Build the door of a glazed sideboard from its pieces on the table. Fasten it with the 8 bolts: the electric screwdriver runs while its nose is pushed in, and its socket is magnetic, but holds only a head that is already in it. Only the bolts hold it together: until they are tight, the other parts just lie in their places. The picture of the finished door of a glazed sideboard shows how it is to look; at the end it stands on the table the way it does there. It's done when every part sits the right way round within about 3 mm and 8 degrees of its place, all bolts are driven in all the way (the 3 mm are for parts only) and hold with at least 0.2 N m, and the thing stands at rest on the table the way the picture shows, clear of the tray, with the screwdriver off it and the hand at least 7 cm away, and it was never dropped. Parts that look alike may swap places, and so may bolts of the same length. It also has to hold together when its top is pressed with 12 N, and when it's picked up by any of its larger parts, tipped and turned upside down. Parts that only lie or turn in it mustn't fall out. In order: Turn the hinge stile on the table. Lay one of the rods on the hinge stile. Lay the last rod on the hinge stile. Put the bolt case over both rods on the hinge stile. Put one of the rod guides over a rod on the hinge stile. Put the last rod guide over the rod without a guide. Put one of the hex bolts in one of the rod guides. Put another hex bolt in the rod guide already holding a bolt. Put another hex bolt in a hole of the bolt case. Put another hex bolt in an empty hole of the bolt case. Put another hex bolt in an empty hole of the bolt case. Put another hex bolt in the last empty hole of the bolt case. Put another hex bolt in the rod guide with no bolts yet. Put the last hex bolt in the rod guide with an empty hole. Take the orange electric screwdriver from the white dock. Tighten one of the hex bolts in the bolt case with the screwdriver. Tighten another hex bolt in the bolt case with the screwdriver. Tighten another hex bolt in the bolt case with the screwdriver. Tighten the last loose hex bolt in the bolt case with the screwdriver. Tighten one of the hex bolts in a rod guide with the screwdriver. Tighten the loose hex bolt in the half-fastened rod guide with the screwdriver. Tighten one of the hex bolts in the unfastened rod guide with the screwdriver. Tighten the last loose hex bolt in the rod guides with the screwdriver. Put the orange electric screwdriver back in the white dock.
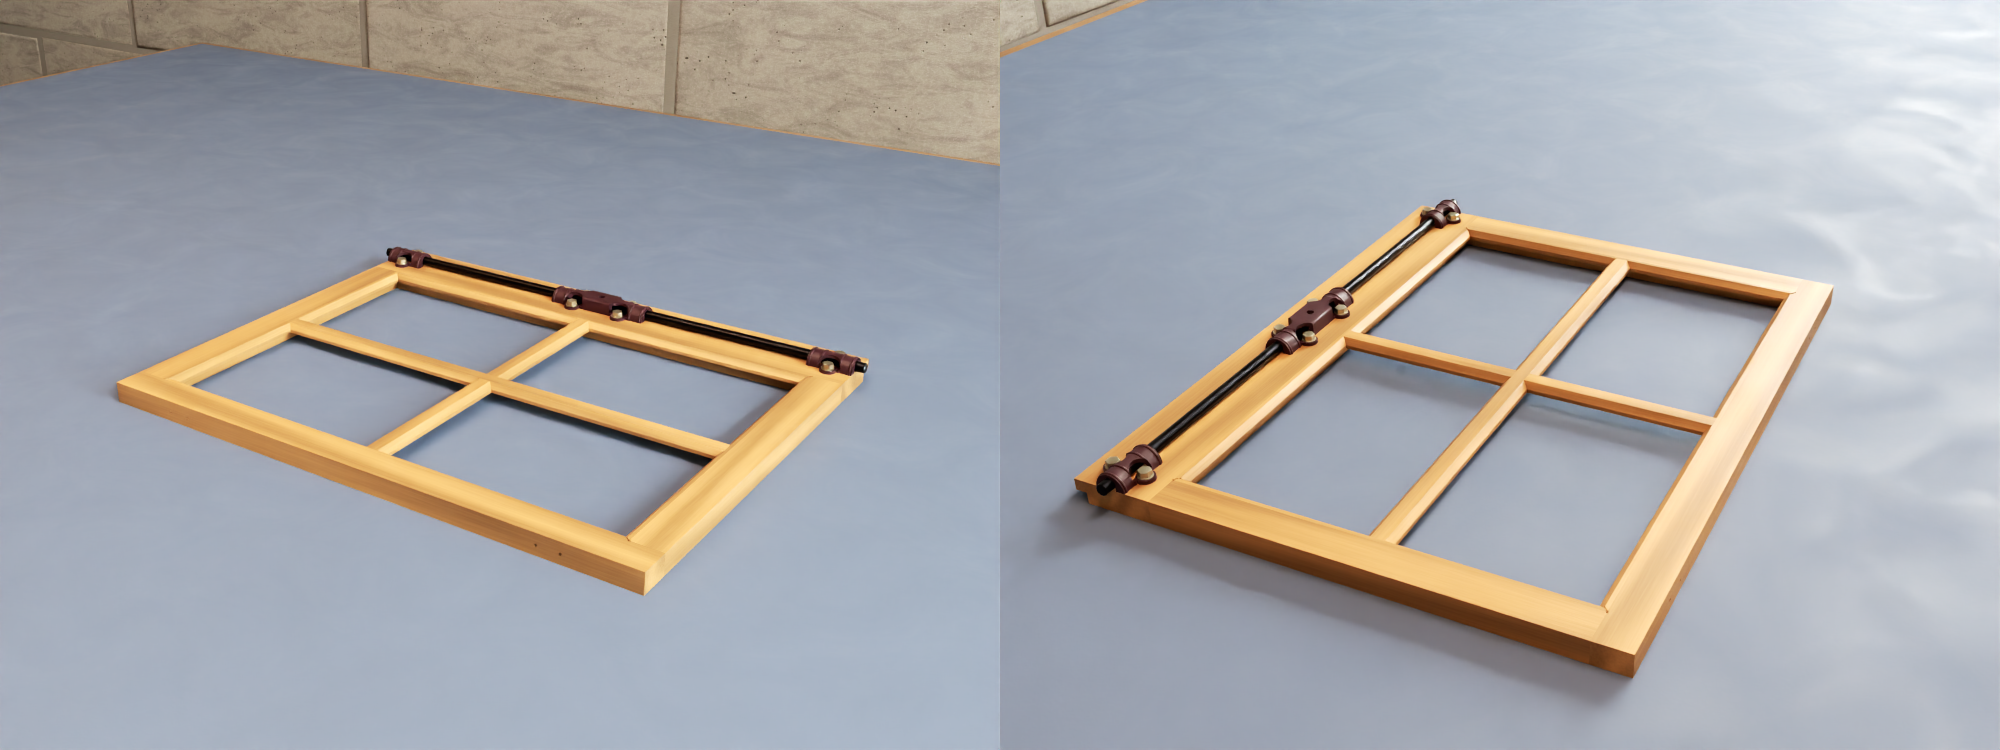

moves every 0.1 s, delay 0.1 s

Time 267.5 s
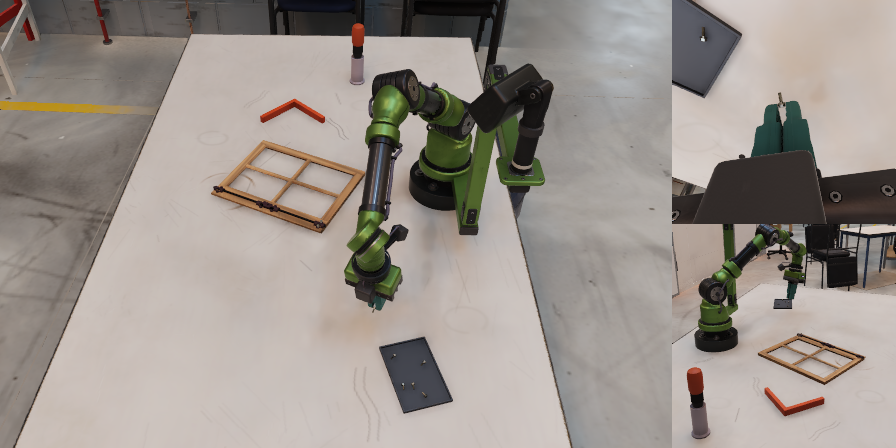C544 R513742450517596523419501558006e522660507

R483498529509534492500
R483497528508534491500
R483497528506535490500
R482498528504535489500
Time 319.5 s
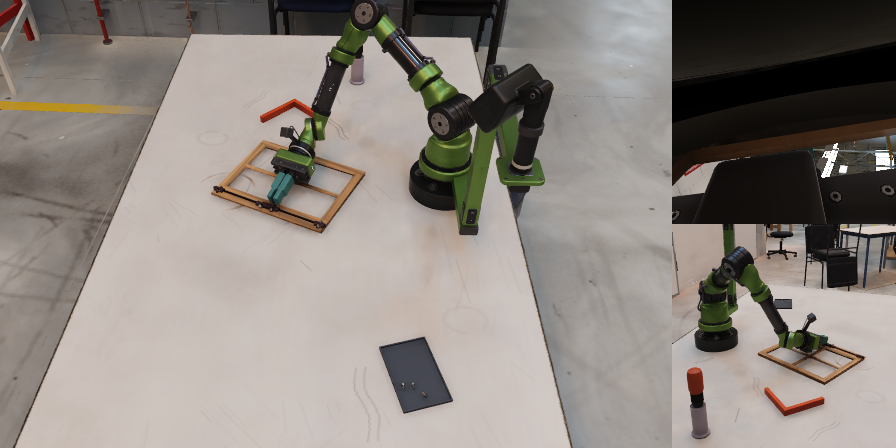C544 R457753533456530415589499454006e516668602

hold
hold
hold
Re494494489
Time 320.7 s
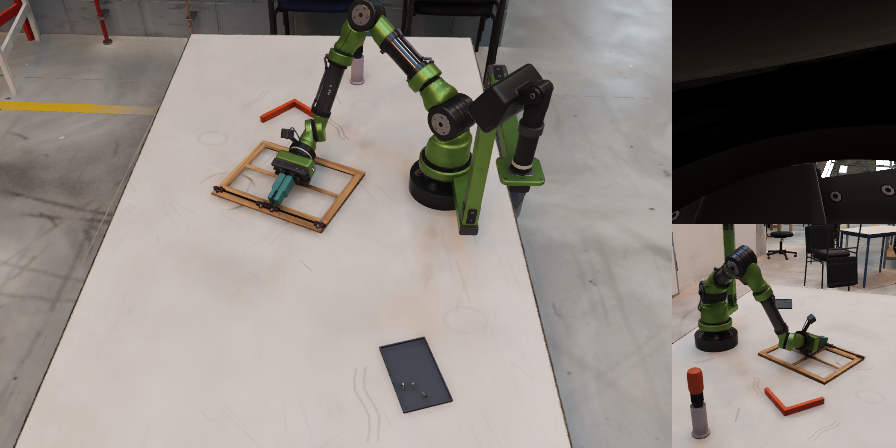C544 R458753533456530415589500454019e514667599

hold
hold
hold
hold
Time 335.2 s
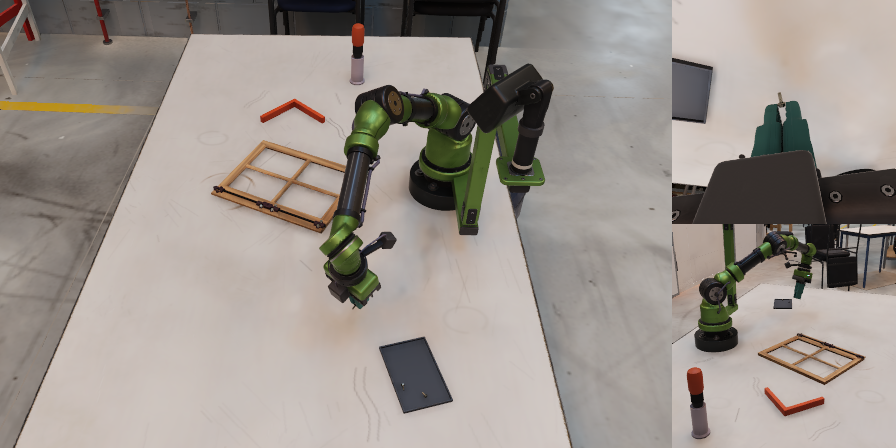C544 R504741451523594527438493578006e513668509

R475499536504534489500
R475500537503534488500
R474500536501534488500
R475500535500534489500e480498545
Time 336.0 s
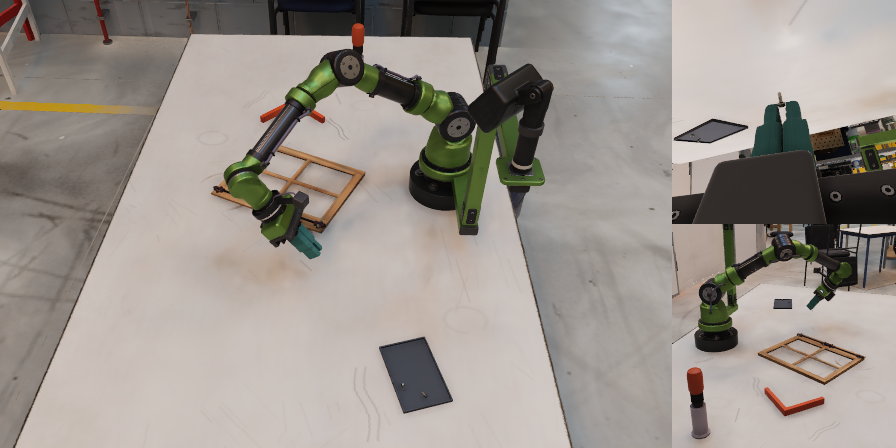C544 R482740482562576480534497594006e498665546

R473500535494534491500
R474500537492535492500
R474500538491535493500
R474501538490534494500
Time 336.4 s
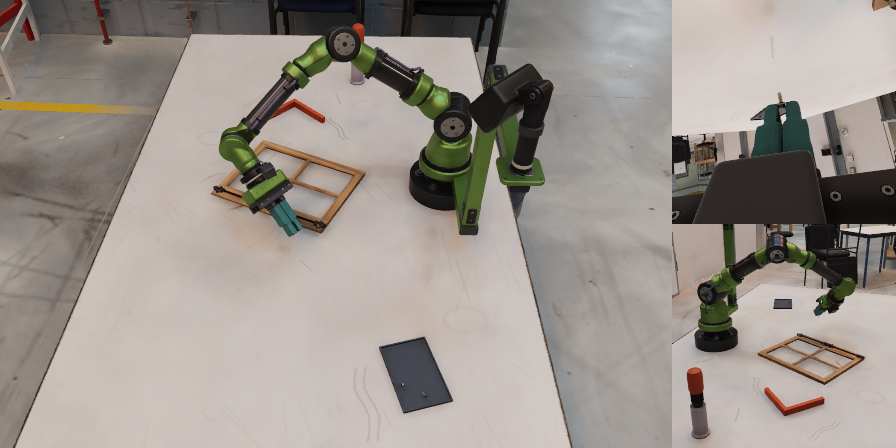C544 R471740498550564442577498564006e500663566

R474503538490534495500e514500546
R474504538489534497500
R472504538489534499500
R470505540489534500500
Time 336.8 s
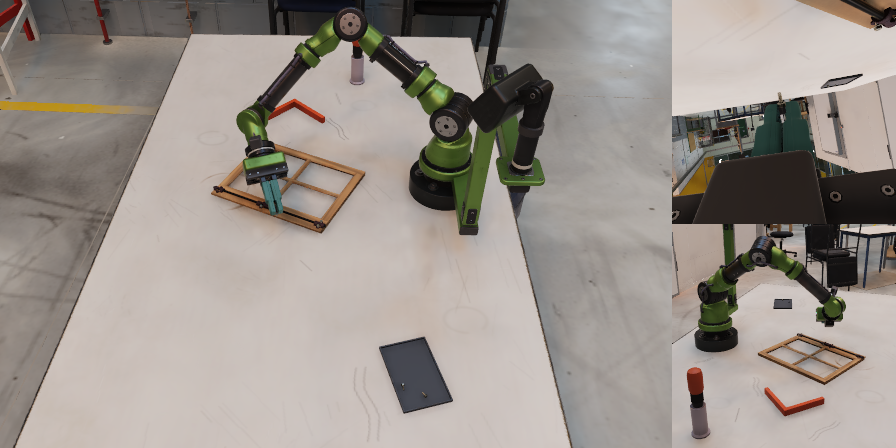C544 R459742514516550415598500518006e507663585

R468507542489532500500
R468508542490529501500
R471508539492525502500
R475508532495519502500
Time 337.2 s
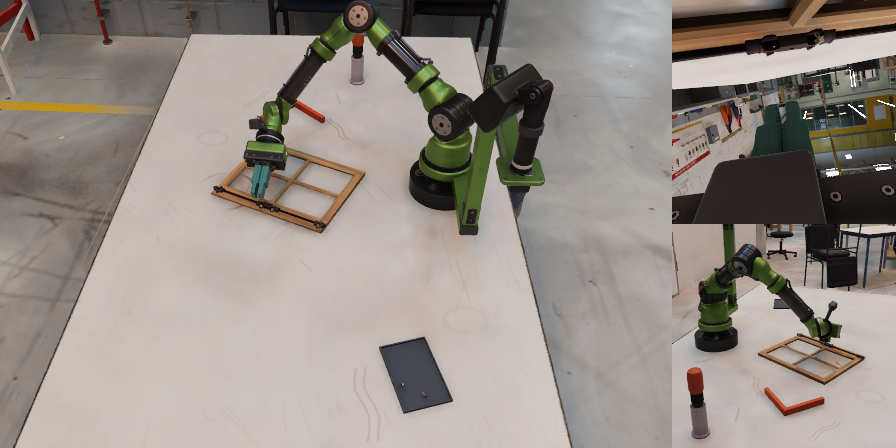C544 R446745533474536410596499472006e513669600

R481508523497514502500
R489509514498509502500
R496508507498505501500
R498504503
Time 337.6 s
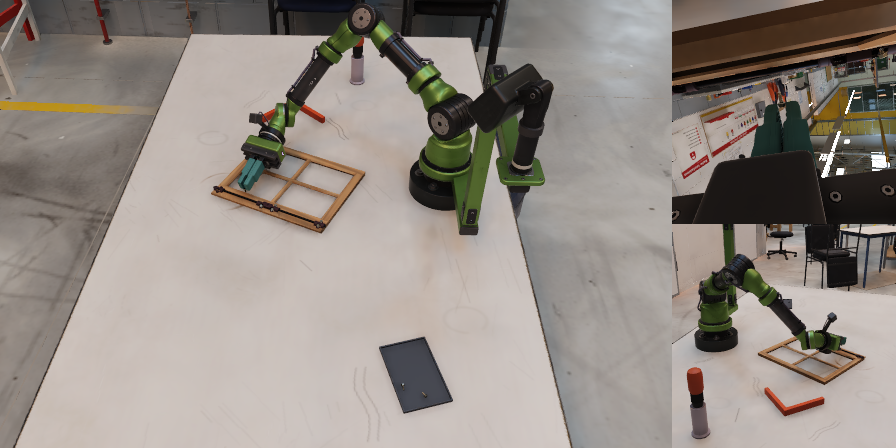C544 R439749542457531415589500455006e515674605

hold
R500500500
hold
hold
hold
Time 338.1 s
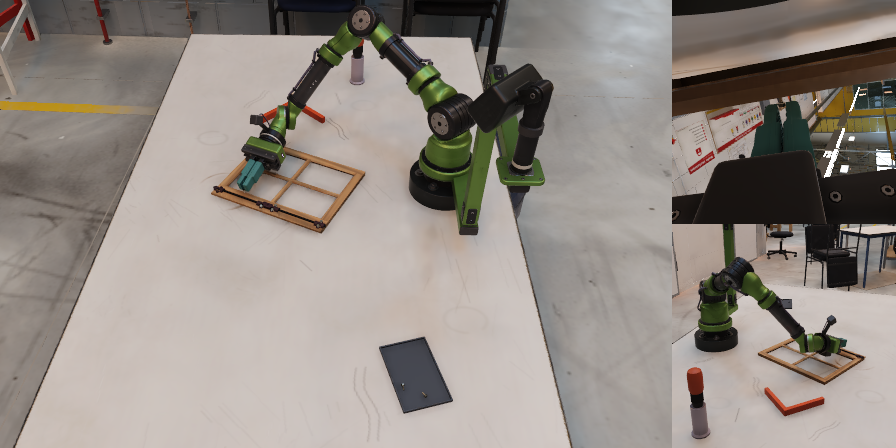C544 R439749542457530415589500454006e515675605

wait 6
R501500499
R506500497
R512500495
R518501492
R522502490
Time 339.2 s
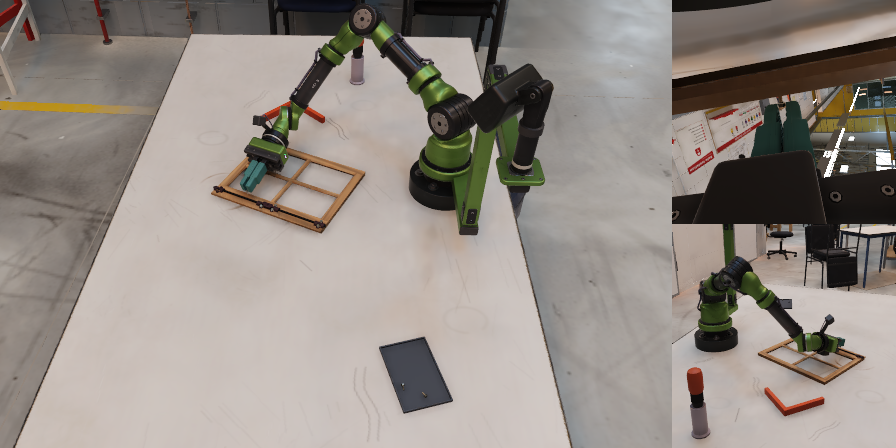C544 R442749540456530415589500454006e517673606

R521502491
R517502492
R510504495
R504505498
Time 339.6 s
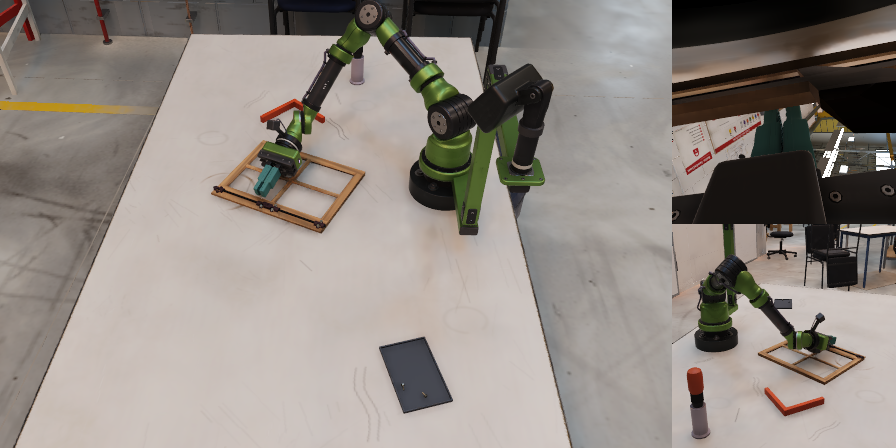C544 R450750537456530415589500454006e519673608

R501504499
hold
hold
hold
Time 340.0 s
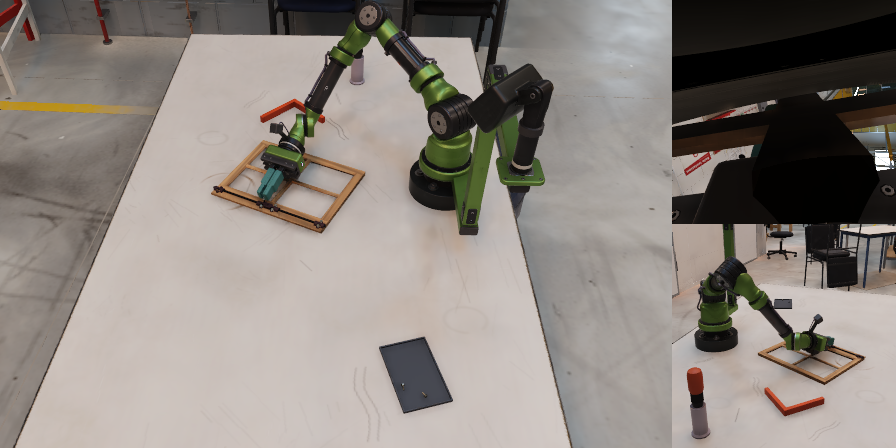C544 R451751536457530415589500454006e519674608

Re496494493
R500500501
hold
hold
hold
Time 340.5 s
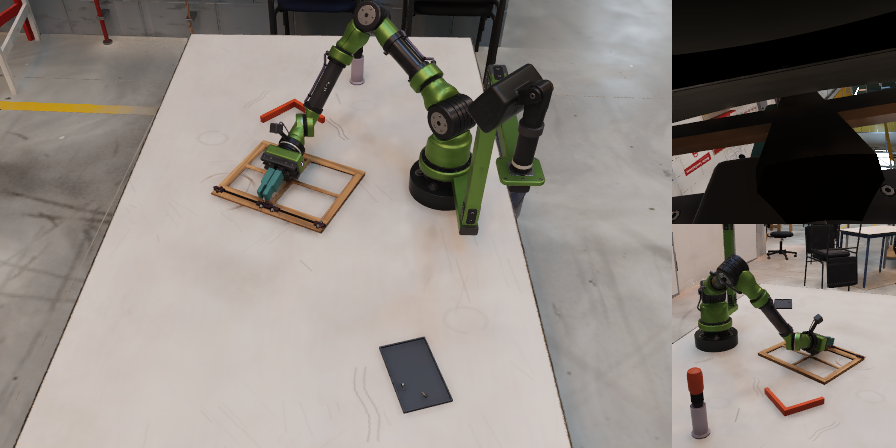C544 R451751536457530415589500454006e518672607

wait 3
R500501500
R500503500
R500505500
R500504500
hold
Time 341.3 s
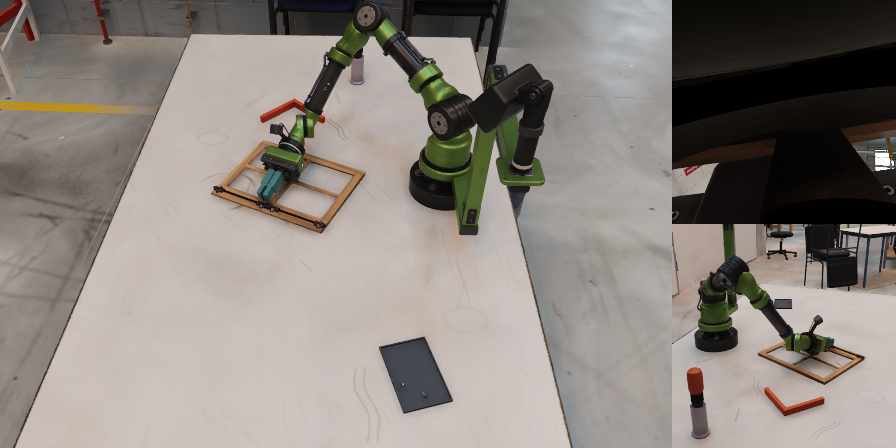C544 R451753536457530415589500454006e517674607

hold
hold
hold
hold
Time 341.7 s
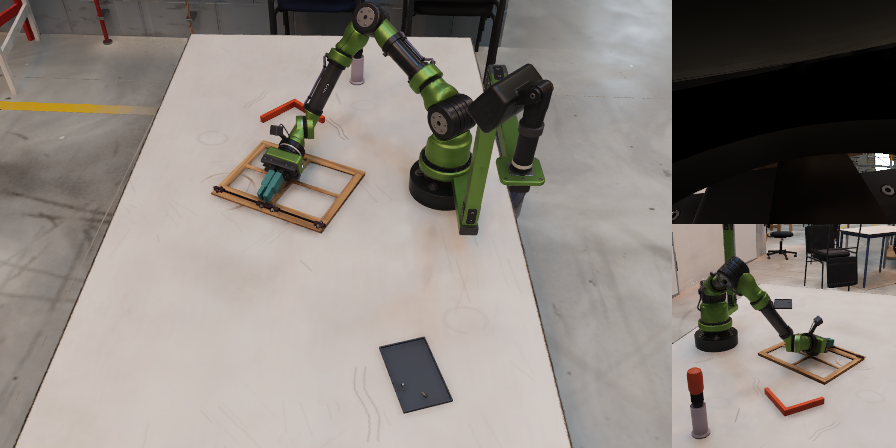C544 R451753536457530415589500454006e517674607

hold
R499500500
R499500500500500500514
R500500500500500500505
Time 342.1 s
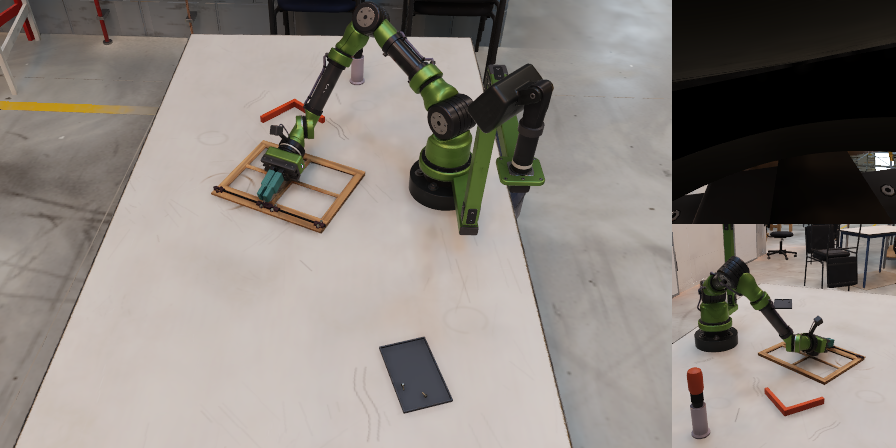C544 R451753536457530415589500454006e517674607

hold
hold
hold
hold
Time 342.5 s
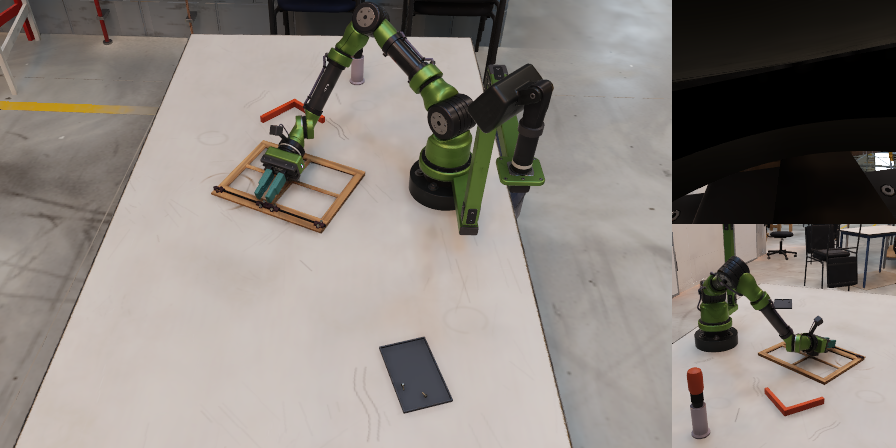C544 R451753536457530415589500454014e517674607

hold
hold
hold
R500497500
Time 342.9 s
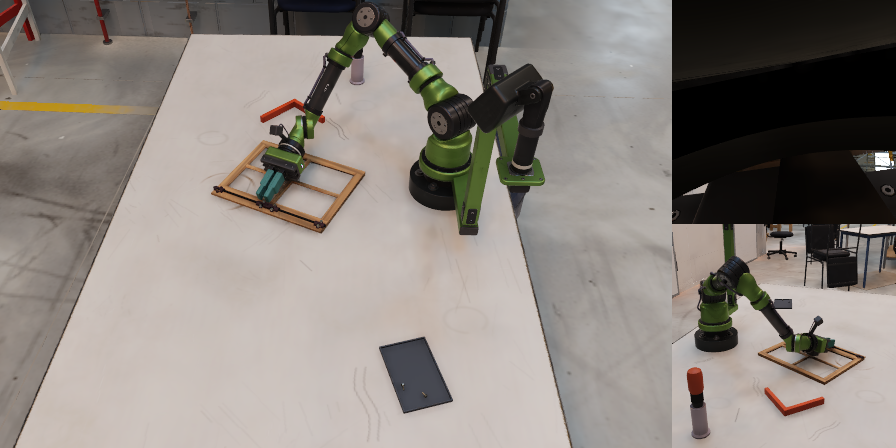C544 R451753536457530415589500454011e517674607

R500491500
R504489498
R509490495
R515493491
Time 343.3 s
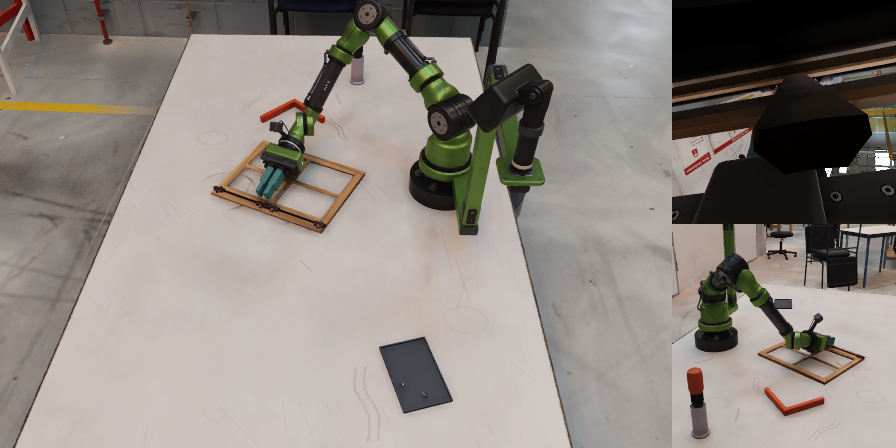C544 R452750536457530415589500454011e519670606

R519495489
R518497489
R514498492
R508499496
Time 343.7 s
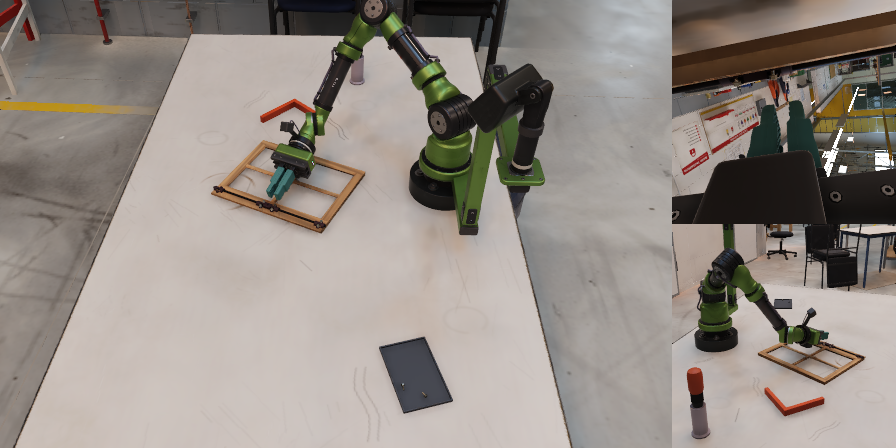C544 R459748531456530415589500454011e522668607

hold
hold
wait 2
R500500499
hold
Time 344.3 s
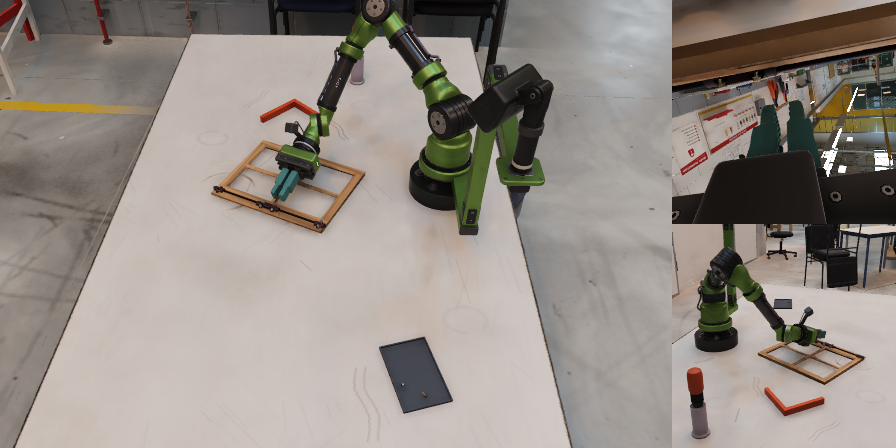C544 R461747531457530415589500454011e523668607

hold
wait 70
R500498500500500500511
R501493498501499500500e499487490
R505489492502498499500e499479481
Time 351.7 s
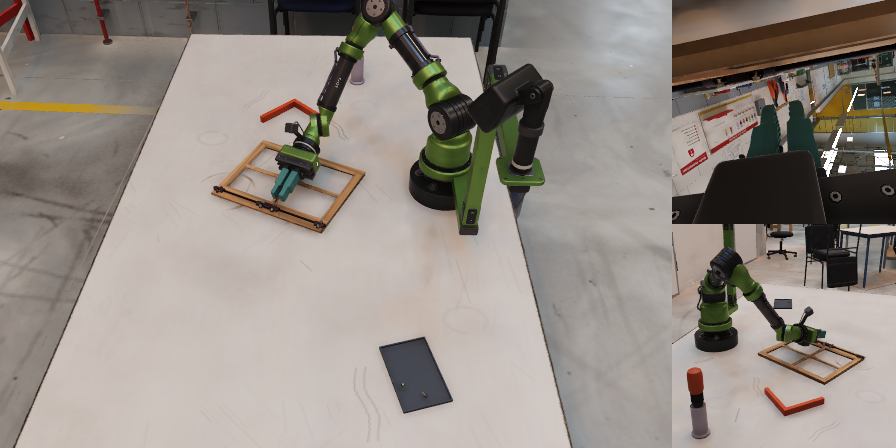C544 R461747531457530415589500455011e523665605

R513488479503497498500
R521488467504495497500
R526490458506493496500
R528492453507491496500
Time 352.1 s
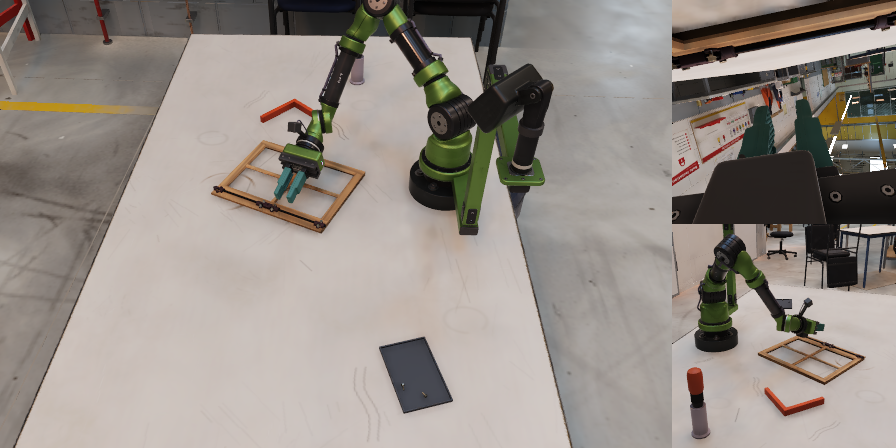C544 R467742520463536415592499460022e522655595

R528493452508490496500
R526494453509490496500
R525495455510490496500
R525496455510489496500
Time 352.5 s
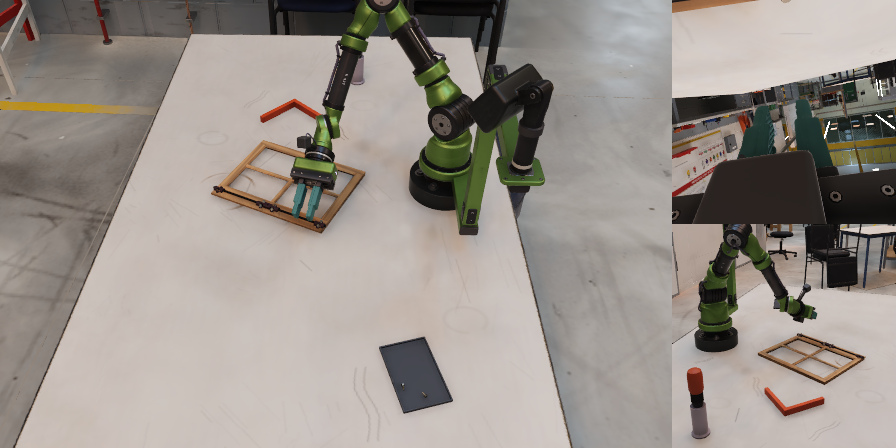C544 R479739499478549416596497473022e522646579

R525496455511489497500
R525497455511488497500
R525497456512488498500
R526498456512488499500
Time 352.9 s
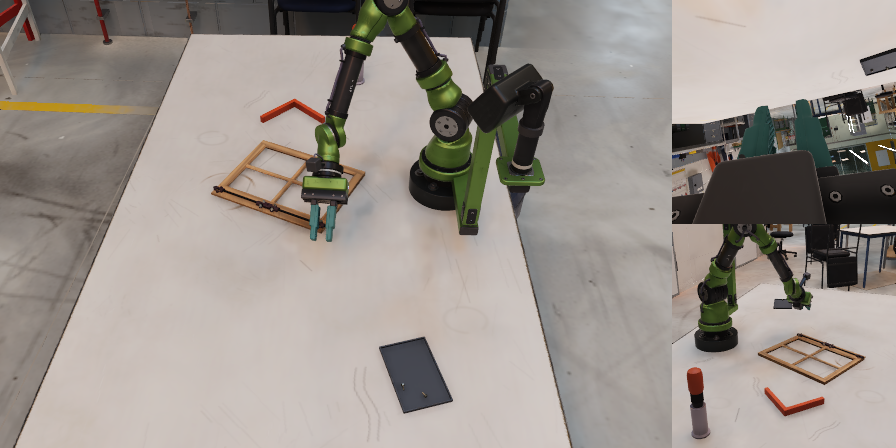C544 R490738480495564423599496490022e523640561

R527500456512489499500
R527501456512489499500
R528501456512489500500
R529501456512489501500
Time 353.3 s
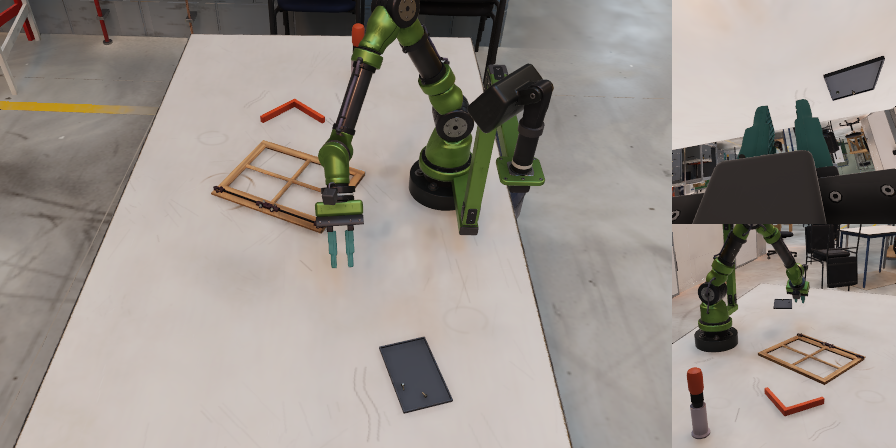C544 R501738460508577436600495507022e527639541

R529502456512489502500
R529503456511489503500
R528504456510489504500
R528505457510490504500e509516460
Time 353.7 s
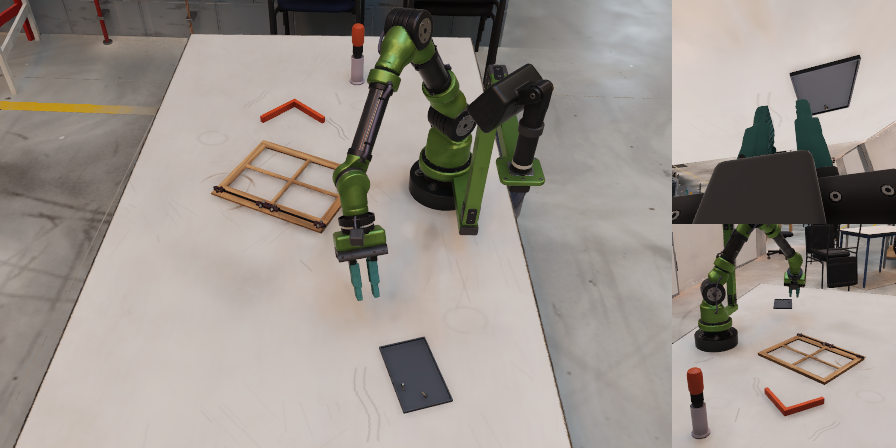C544 R513739441515587452597496523022e532643522

R528506457510491504500e505520462
R528507456509491504500e502525462
R527508455508491505500e500530462
R526509456507492505500e500534463
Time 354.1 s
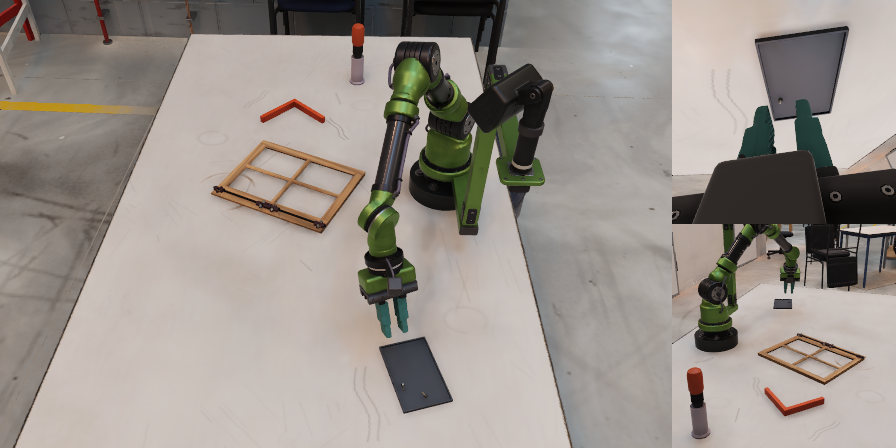C544 R526741422515593468593497536022e534654505

R524511458505493505500e501539464
R521514462505493504500e498543467
R515518472504495503500e495542474
R509520483502497503500e494534483
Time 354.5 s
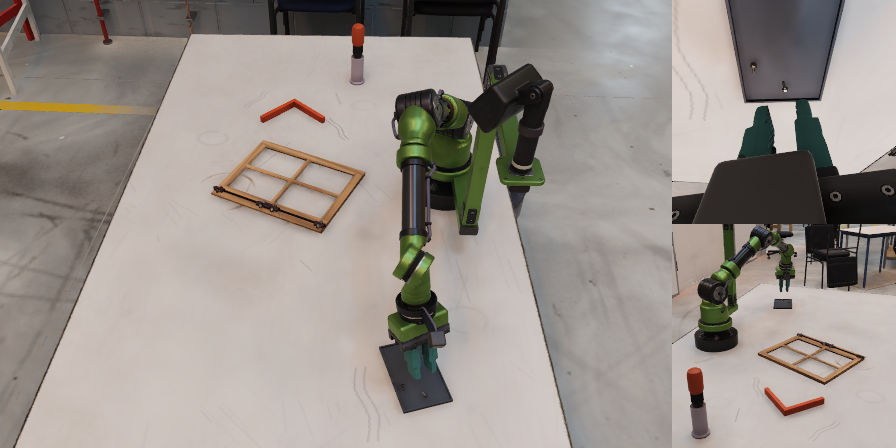C544 R536747405512597479589499546022e533672491

R504517492
R500513497500499501500
Re497506499
hold
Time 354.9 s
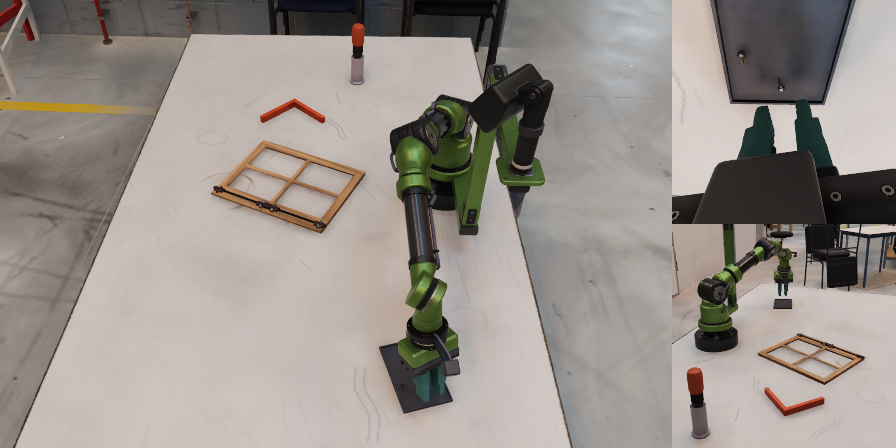C544 R537754402510598480588501548022e532678488

R500500500
hold
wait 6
R500502500500500500489
R500507500
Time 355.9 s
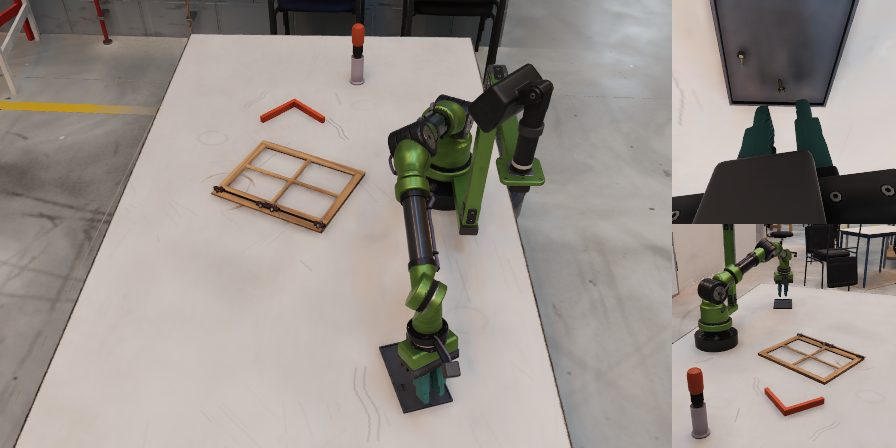C544 R537754402510597480588501548022e532678488

R500510500500501499500
R500509500
R500507500
R500506500
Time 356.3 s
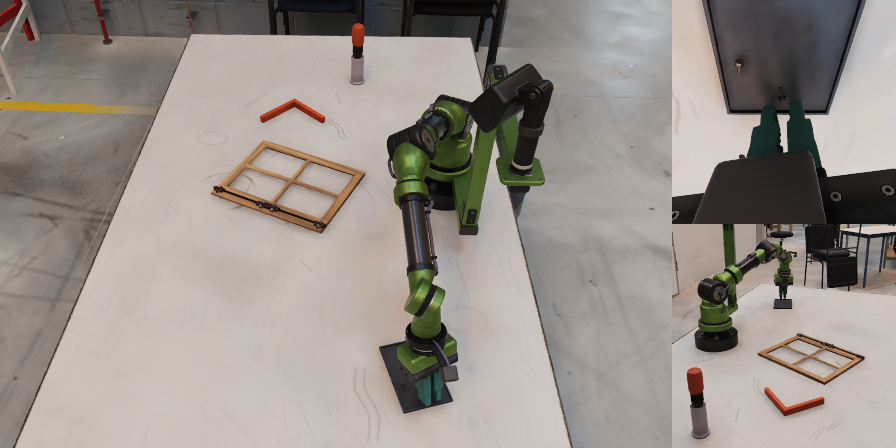C544 R537757402511597480588500547011e531680488

R500504500
R500502500
R500501500500500500489
R500500500
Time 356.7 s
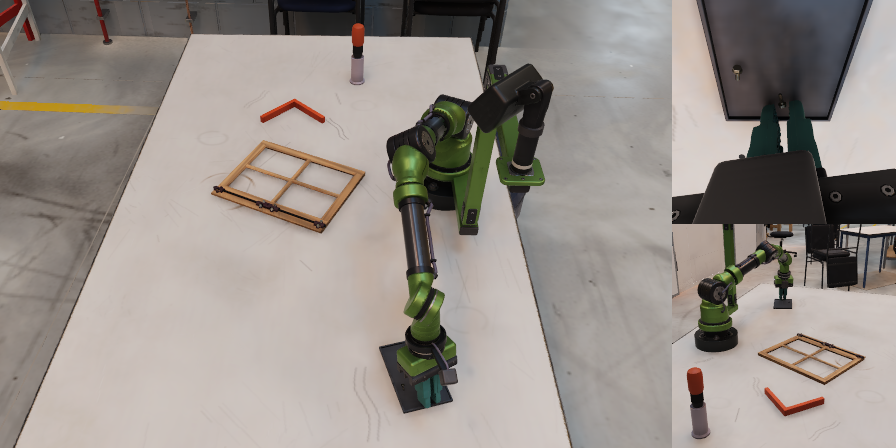C544 R537759402511597480588500547011e531681488

hold
hold
hold
hold
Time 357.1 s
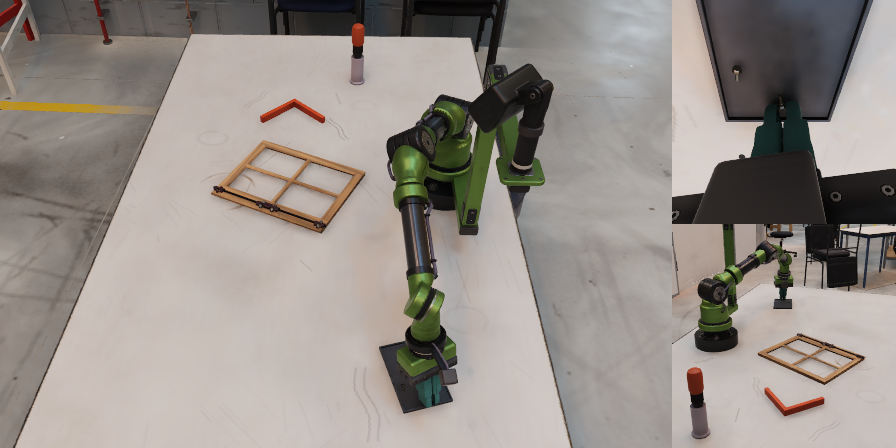C544 R537759402511597480588500547006e531680488

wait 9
R500498500
R500492500
R498484502
R493477509501502501500
R486473518502504501500
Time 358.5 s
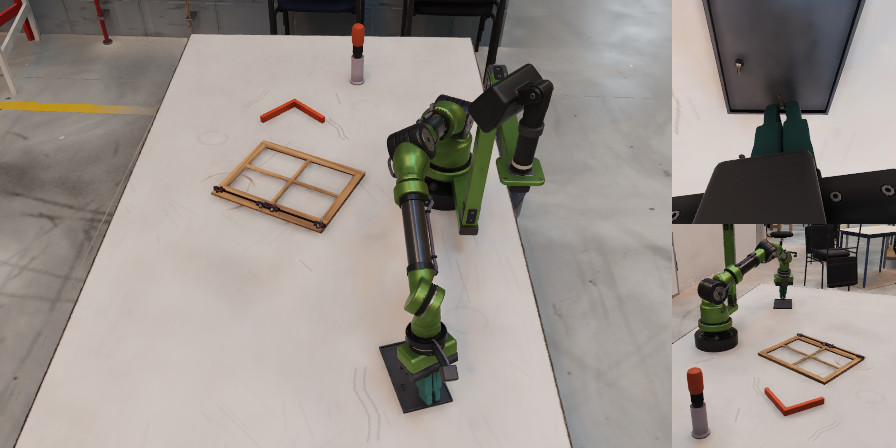C544 R537754403511597480588500547006e531676490

R478477529502505501500e484472525
R471484537502506500500
R470490540502506500500
R470493541502507500500
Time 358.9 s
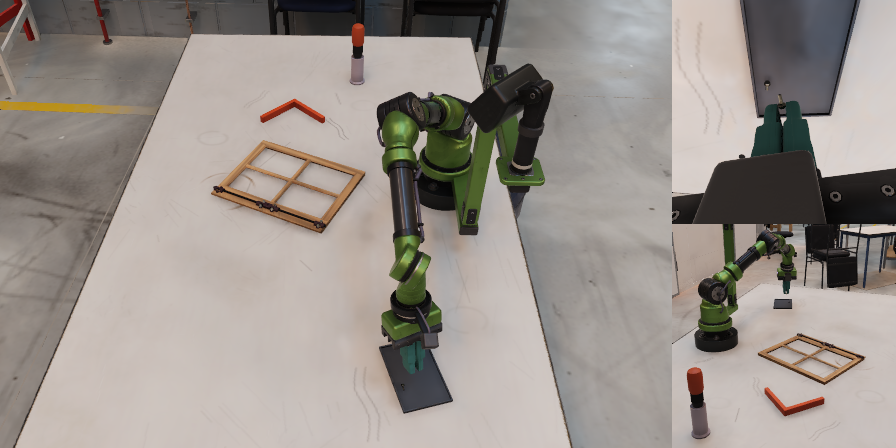C544 R526745416508598481592500539006e524664502

R469495542501507500500
R469495542500508499500
R469495541500508499500
R469496540499508498500
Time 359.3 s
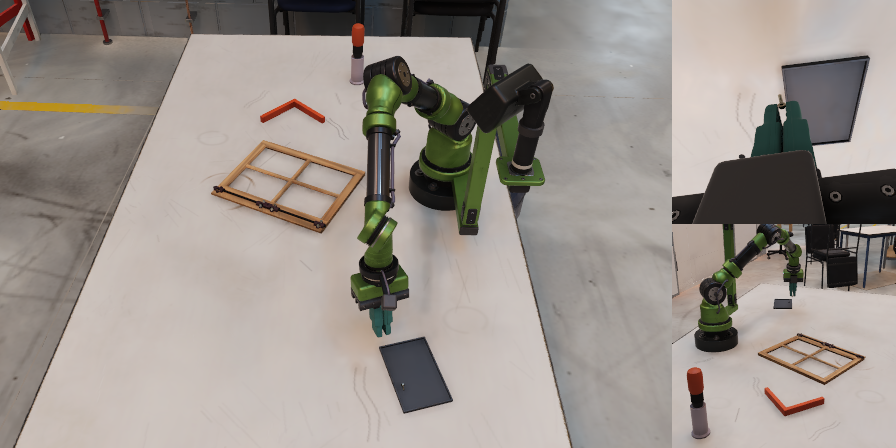C544 R513743434506598481596499529006e519654517

R470498541498508498500e490487536
R471499541497509498500
R472499541496509498500
R471499541495509498500
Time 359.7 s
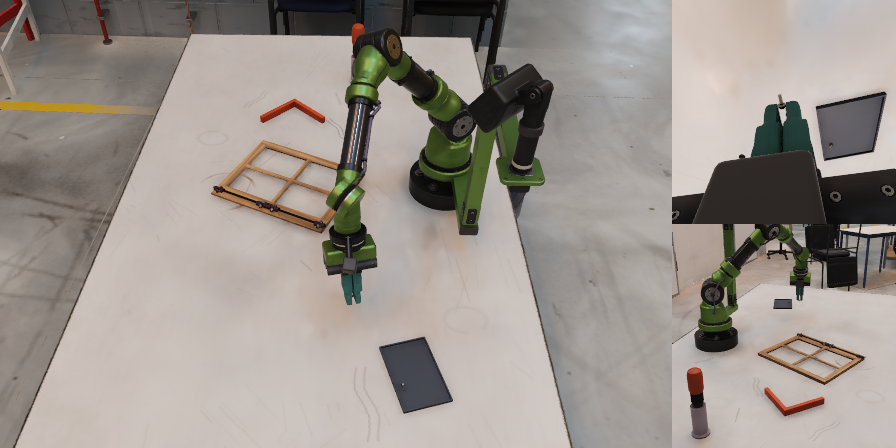C544 R500742452506597476599498516006e516648533

R470499541494509497500
R471499541493509497500e494497541
R471499540491509498500
R472499539490509499500
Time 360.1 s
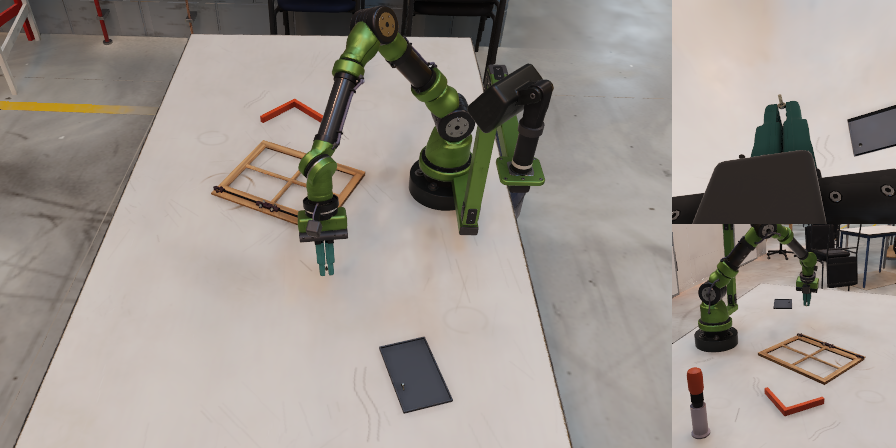C544 R487741470506594465600495503006e514646551

R471499539489509499500
R470499539488509500500
R471499539487509501500
R472500539486509501500e498519554
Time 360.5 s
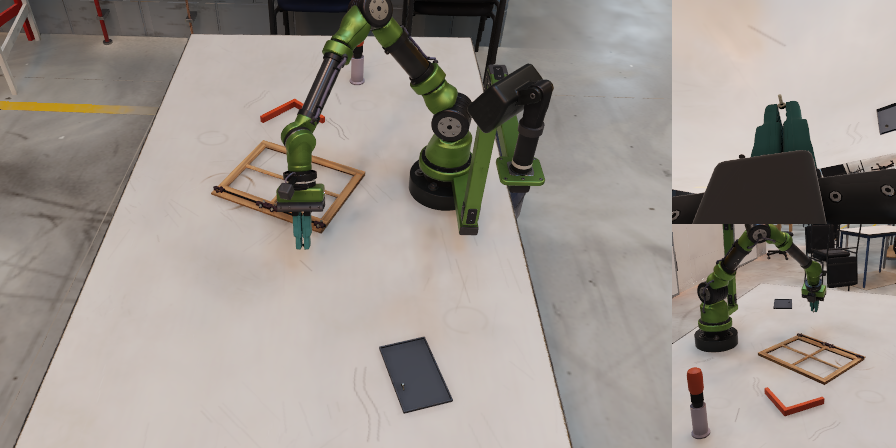C544 R475741487500586449599494490006e514649570

R471502541486509502500
R469504542486509503500
R469504541485509504500
R469503540484509505500
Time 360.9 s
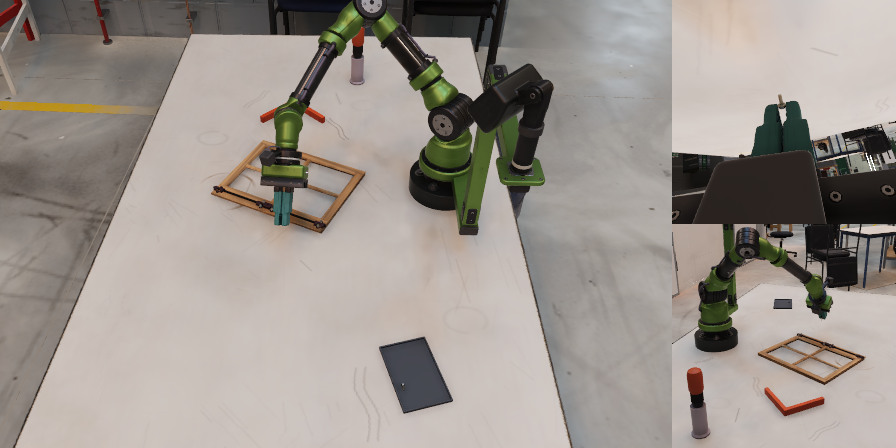C544 R462742505489573433597494478006e515662594

R469504540485509506500e511548551
R469505540485509506500
R469507540486508506500
R469507540487508507500
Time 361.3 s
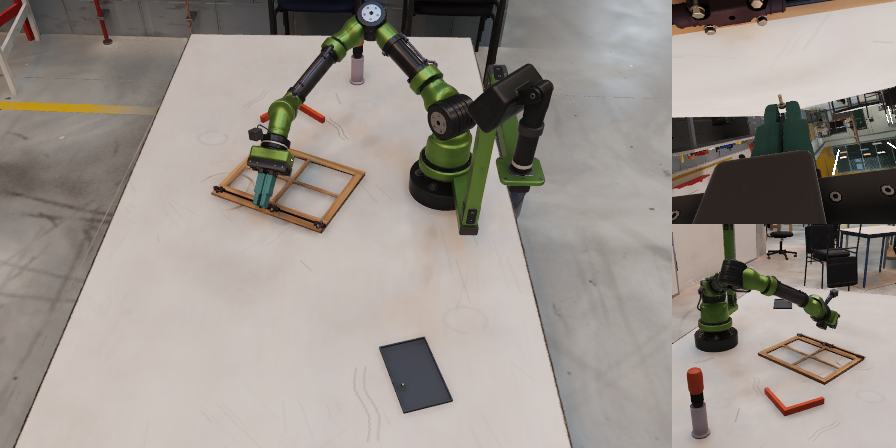C544 R448743522474554420594496466006e520684614

R470506539488507507500
R473505537489506506500
R478506531491505505500
R483508524494504504500
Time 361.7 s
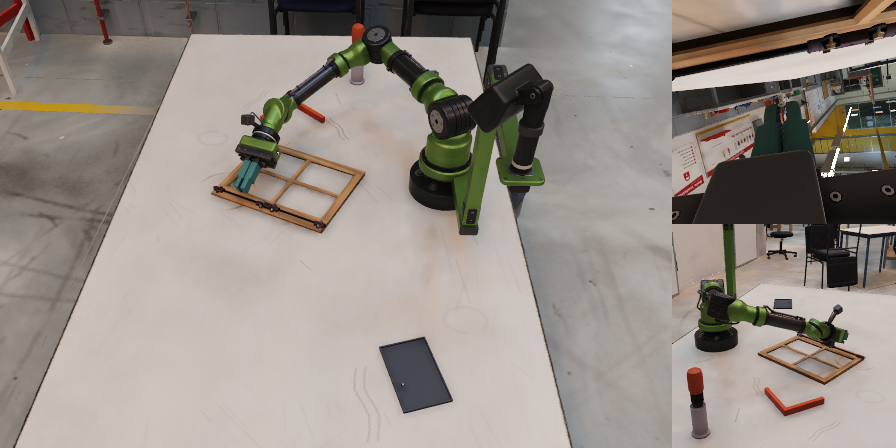C544 R436746539461537415591498458006e525702621

R488508516496503503500
R492507508498502502500
R496504503499501501500
hold
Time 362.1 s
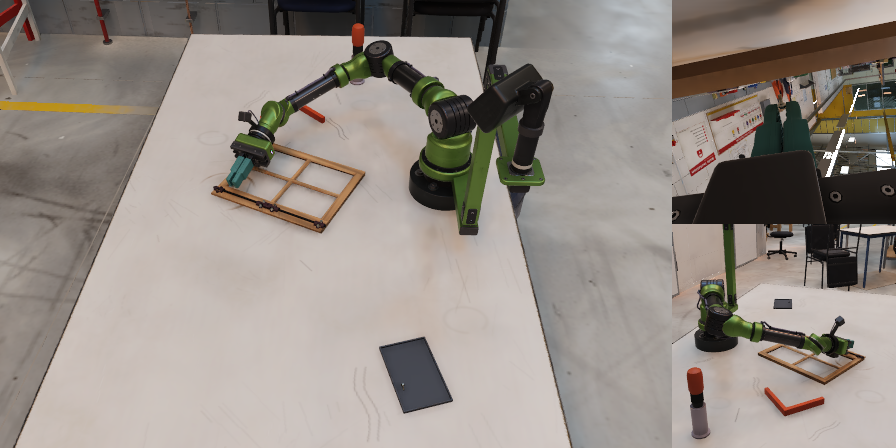C544 R431749545457530415589500454006e525709621

hold
hold
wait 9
R497501501
R492501502
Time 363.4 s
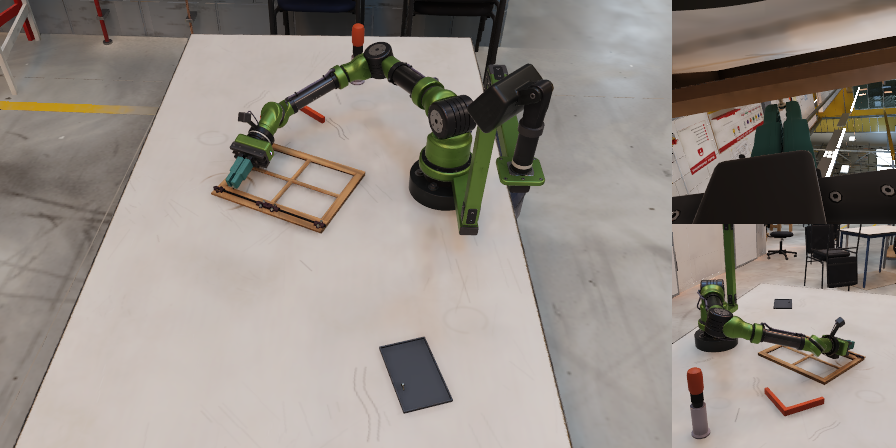C544 R431749545457530415589499454006e525709621

R485502503
R479502504
R479502504
R483502503
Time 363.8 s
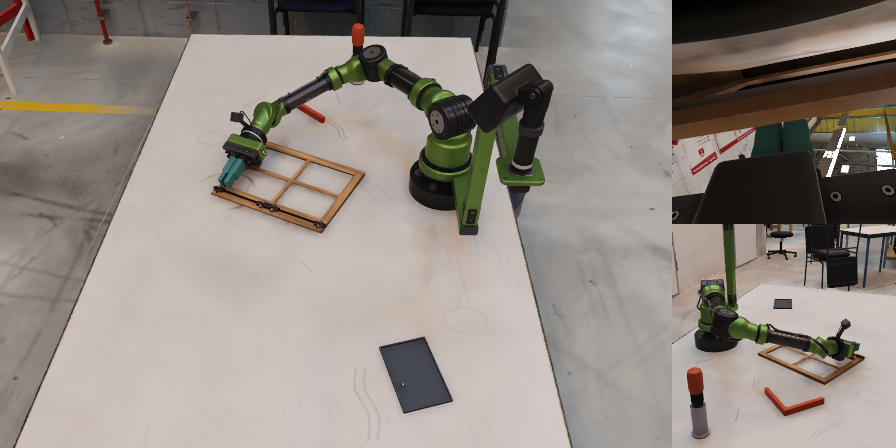C544 R424750546457530415589499455006e519710618

R490504502
R496506501
R499505500
hold
